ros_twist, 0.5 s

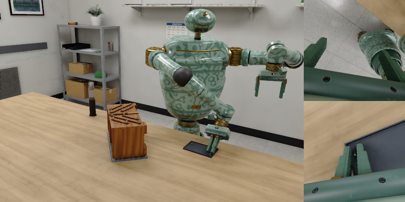R 505 -37 23, 52 -51 -69, -76 -64 -11, 11. L 454 249 272, -1 0 -100, -34 -94 0, 100. Base. Camera 1535 -492 626, -94 15 -32, 16 99 2

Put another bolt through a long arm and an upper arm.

right_twist: {linear: {x: 0.000, y: 0.001, z: -0.007}, angular: {x: 0.00, y: 0.00, z: -0.01}}
right_gripper: {position: 0.000}
left_twist: {linear: {x: 0.000, y: 0.000, z: 0.000}, angular: {x: 0.00, y: 0.00, z: 0.00}}
left_gripper: {position: 0.100}
cmd_vel: {linear: {x: 0.000, y: 0.000}, angular: {z: 0.000}}
